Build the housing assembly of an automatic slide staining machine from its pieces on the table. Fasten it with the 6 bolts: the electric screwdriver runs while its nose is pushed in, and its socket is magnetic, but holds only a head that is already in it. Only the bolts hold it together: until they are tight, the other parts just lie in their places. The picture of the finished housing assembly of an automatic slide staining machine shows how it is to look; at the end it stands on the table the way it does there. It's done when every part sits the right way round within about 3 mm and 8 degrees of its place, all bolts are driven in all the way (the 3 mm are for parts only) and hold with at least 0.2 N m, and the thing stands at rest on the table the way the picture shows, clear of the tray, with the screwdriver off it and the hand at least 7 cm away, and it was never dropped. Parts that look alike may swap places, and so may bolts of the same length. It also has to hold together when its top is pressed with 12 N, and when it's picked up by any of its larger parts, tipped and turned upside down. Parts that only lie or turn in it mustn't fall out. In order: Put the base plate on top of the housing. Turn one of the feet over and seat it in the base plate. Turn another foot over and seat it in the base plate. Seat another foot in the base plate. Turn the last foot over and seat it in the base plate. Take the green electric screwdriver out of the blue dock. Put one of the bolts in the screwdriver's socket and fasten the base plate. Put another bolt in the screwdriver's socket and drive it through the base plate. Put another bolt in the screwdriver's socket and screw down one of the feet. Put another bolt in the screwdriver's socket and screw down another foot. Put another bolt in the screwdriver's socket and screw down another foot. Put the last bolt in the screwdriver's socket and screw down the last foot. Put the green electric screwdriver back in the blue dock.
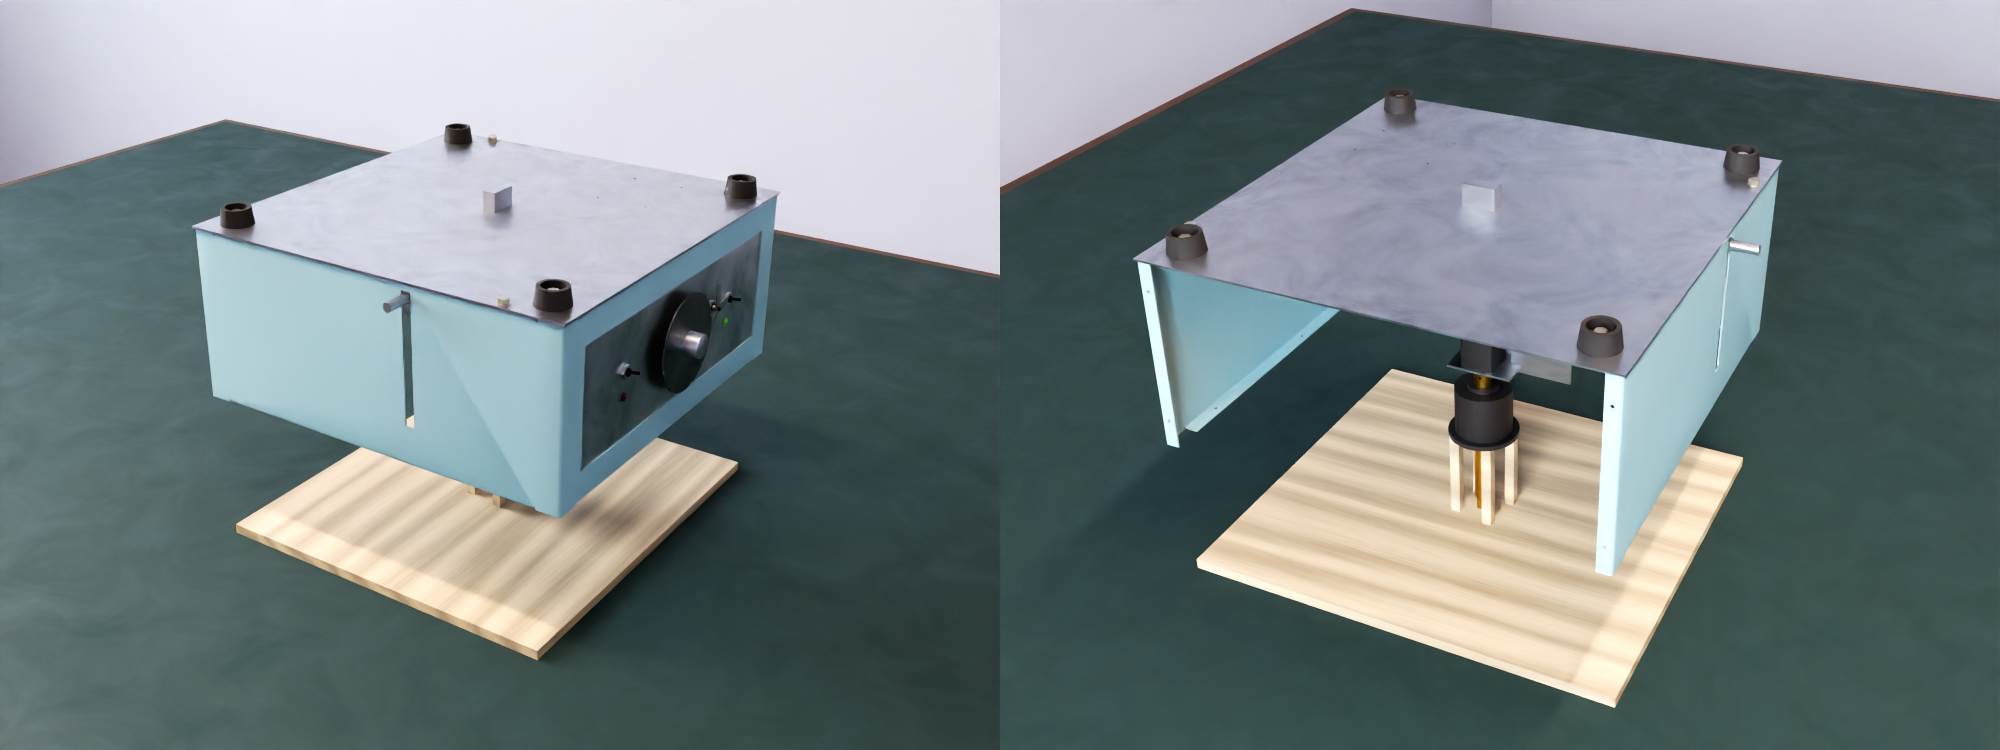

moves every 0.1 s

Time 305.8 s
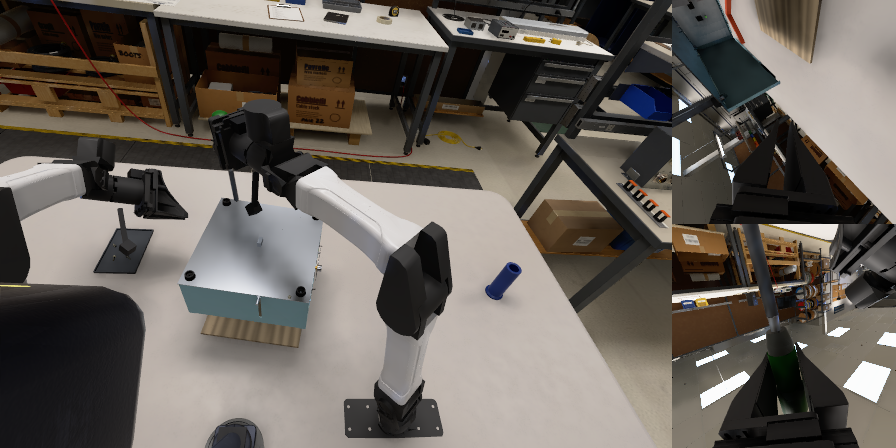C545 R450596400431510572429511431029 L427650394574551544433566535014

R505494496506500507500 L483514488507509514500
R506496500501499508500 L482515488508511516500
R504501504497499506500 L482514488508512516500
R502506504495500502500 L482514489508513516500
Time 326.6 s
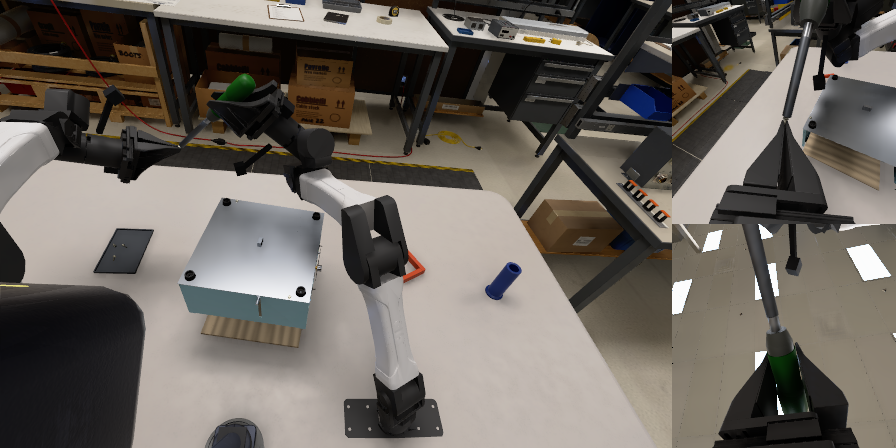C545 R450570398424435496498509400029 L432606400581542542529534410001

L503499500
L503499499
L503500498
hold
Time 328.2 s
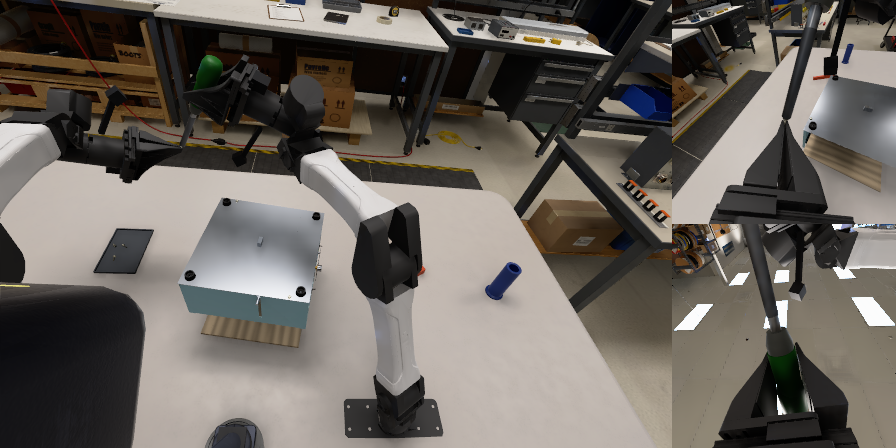C545 R440566394407462505488518402029 L433605400581541542529535411001

R487501500495519491500 L504489495
R494503502493522497500
R499503503491523501500
R501504504490522503500
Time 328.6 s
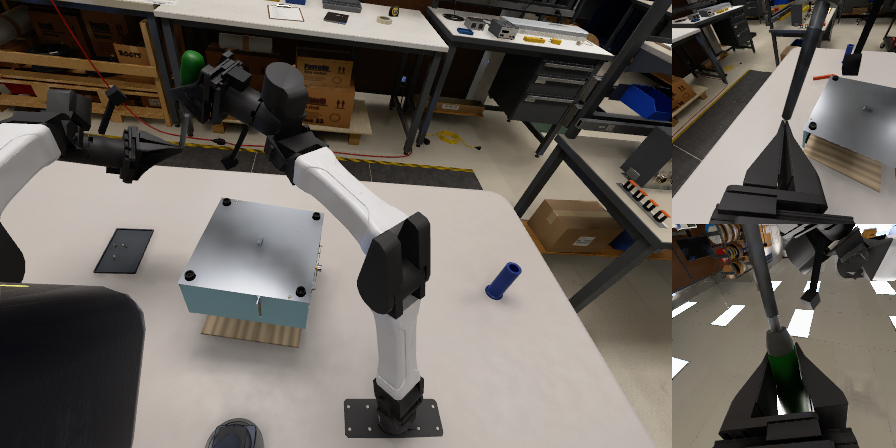C545 R437565394410469532463513408029 L433605400581541542529534411001

R502505504490522504500
R503506503490522504500
R503506503490522505500
R503505503490522505500
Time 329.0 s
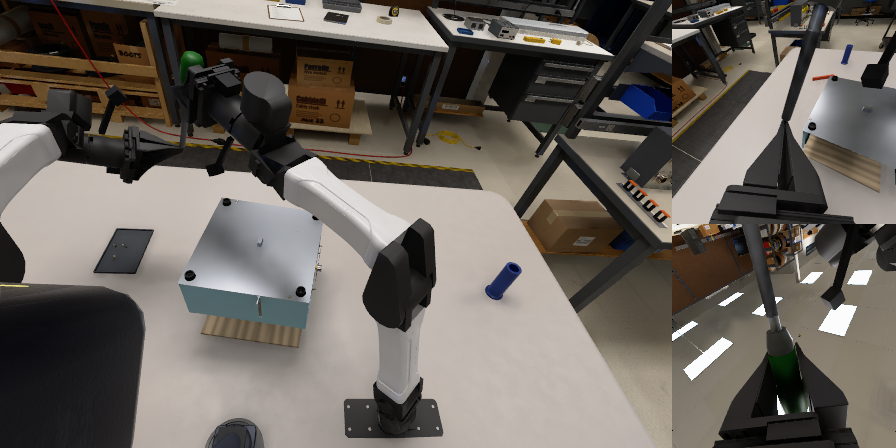C545 R438565396426468560437499422029 L433605400581541542529534411001

R502505503490522504500
R503505502490522504500
R503505501490521504500 L503490496
R503505500490521505500
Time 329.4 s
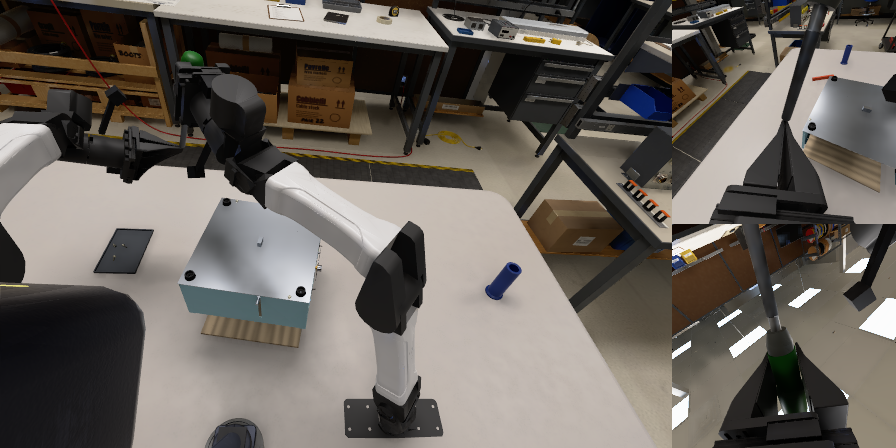C545 R440566397446472579420488441029 L434605400581541542528535411001

R502506500491520504500
R501506500492517503500
R501505500494513503500
R501499499497507503500 L501494498502502498500
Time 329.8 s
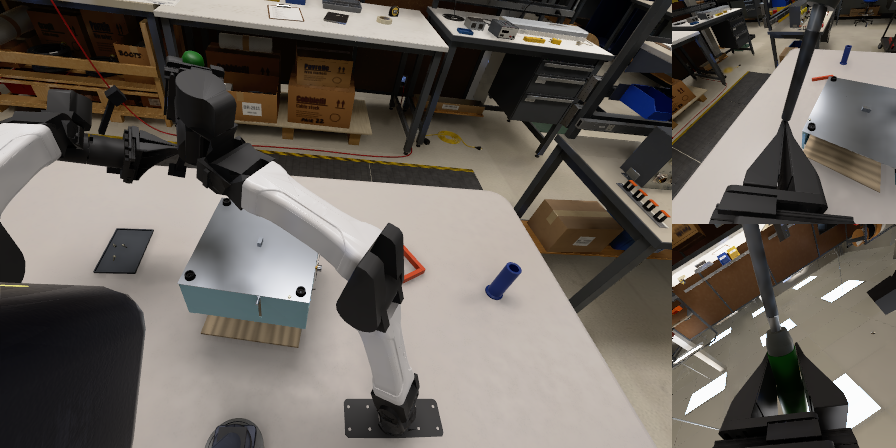C545 R442566397471479593409477467029 L434605400582540541528535411001

R501491498501500504500 L500498500500500500500
R502485497504497505500 L499502501499499501500
R502480496506496507500 L496505503498497502500
R502479496 L497505503
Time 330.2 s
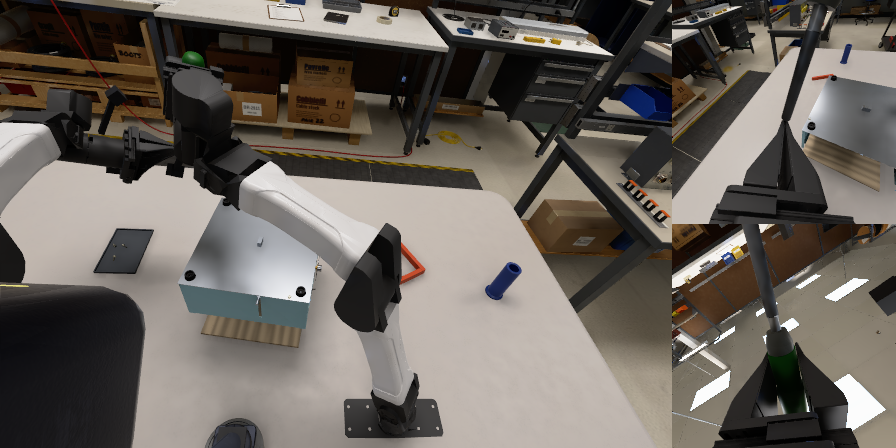C545 R442566398472478594408477467029 L433606400581542542529534411001

R502479495 L498505503499498502500
R503479496505498508500
hold
hold
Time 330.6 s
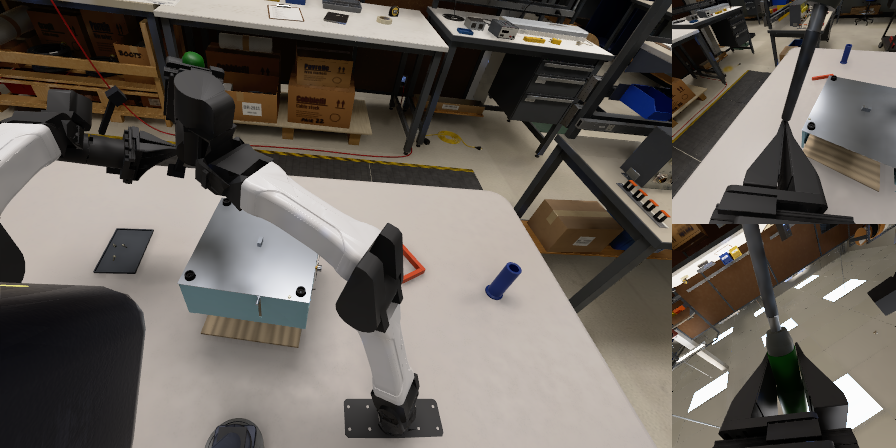C545 R442566397471478593409477466029 L433606400581542542529534411001

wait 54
R501482496504499507500 L499503502
R500485496503499506500 L499500501500499501514
R501486497503499505500 L499500501500500500513
hold
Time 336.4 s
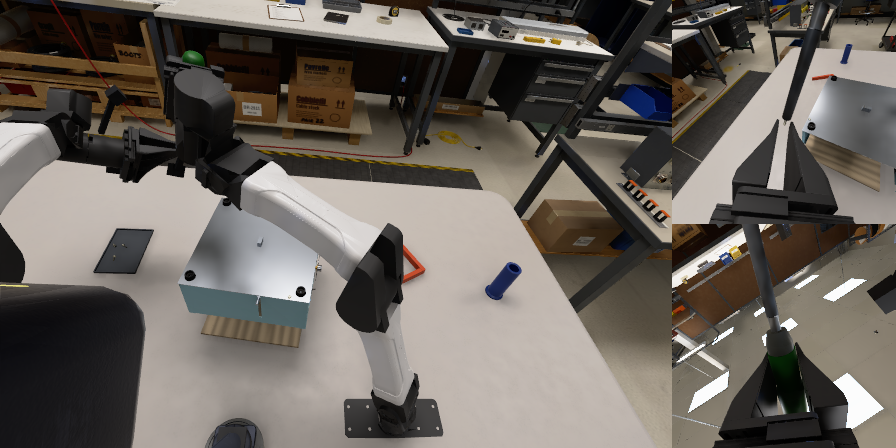C545 R442565397471478593409477466029 L433605400581541542529535411014

R501487498 L499502501
R502486498 L497503501
R504484498503499504500 L495504498
R506483498502499503500 L493504494501501500500
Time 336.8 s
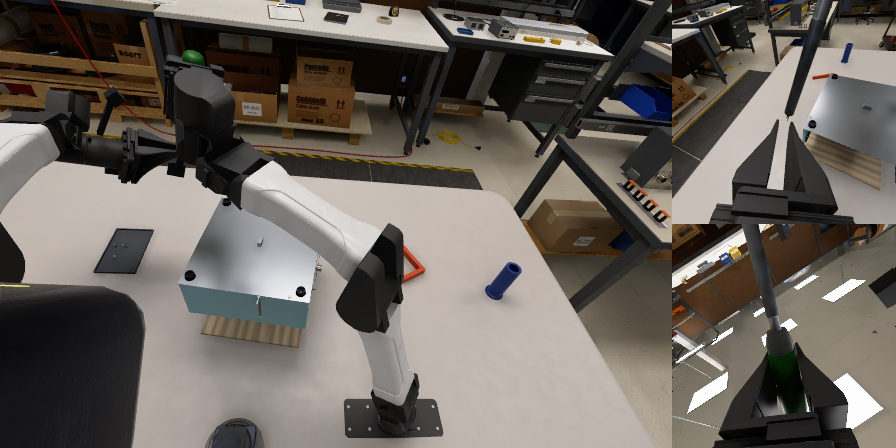C545 R443565397471479593409477466029 L432607399581542542529535411014

R510484496501498499500 L495501484503502502500
R515486494500497495500 L500495472505504504500
R523486488500494491500 L510495463508506509500
R530486480500492489500 L520500459512507514500
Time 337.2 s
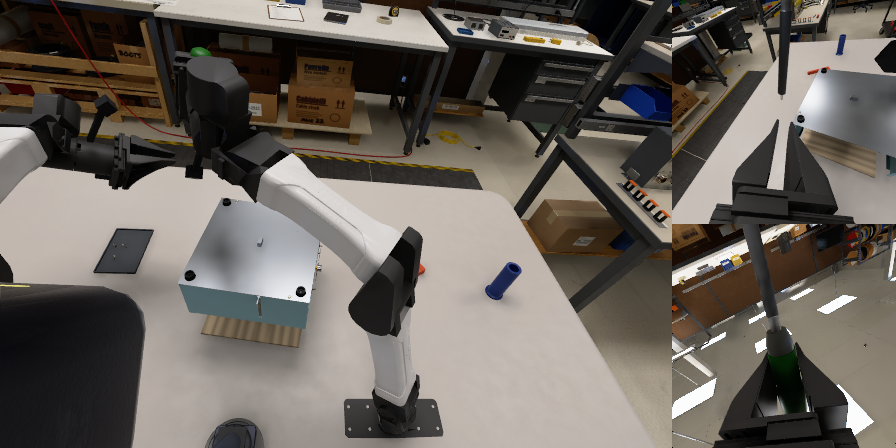C545 R449564395464486592408488462029 L434605389580545541520543412014

R535486470500490489500 L530510462515508519500
R537486463501489491500 L536517466517508522500
R538487458501488494500 L538521474520507524500
R537489456502488496500 L538521480522506524500
